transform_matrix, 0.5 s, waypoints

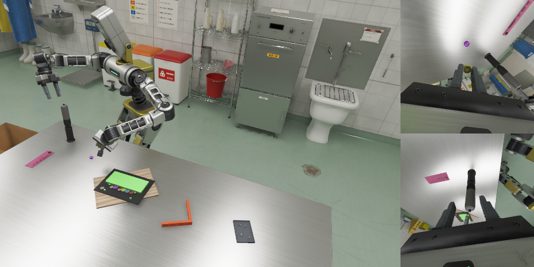R 458 -66 271, -1 39 -92, -91 -38 -15, 56. L 396 312 114, 0 -70 -71, 47 -63 62, 19. Base. Camera 902 1476 986, -62 -57 -53, -71 70 9
right matrix: 0.413 -0.911 -0.010 0.458 -0.835 -0.383 0.395 -0.066 -0.363 -0.155 -0.919 0.271; gripper: 0.056
left matrix: 0.883 0.470 0.001 0.396 0.334 -0.626 -0.704 0.312 -0.330 0.622 -0.710 0.114; gripper: 0.019
base: 0.000 0.000 0.000

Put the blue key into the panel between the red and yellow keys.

right matrix: 0.926 -0.377 0.000 0.447 -0.377 -0.925 0.051 -0.003 -0.019 -0.047 -0.999 0.279
left matrix: 0.885 0.465 0.000 0.417 0.436 -0.828 -0.353 0.428 -0.164 0.312 -0.936 0.090; gripper: 0.009
